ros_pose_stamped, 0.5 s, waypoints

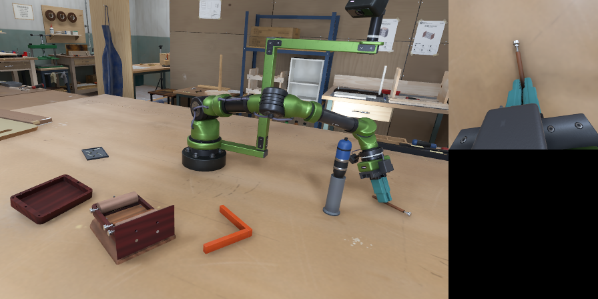R -14 624 21, 21 44 -87, 81 -57 -9, 7. Camera 928 512 450, -85 -39 -35, -44 90 5
pose: {position: {x: -0.0139, y: 0.6245, z: 0.0212}, orientation: {x: -0.864, y: -0.435, z: -0.201, w: 0.152}}
gripper: {position: 0.0069}

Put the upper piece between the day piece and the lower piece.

pose: {position: {x: 0.0668, y: 0.6537, z: 0.1231}, orientation: {x: -0.936, y: -0.281, z: -0.132, w: 0.169}}
gripper: {position: 0.0000}
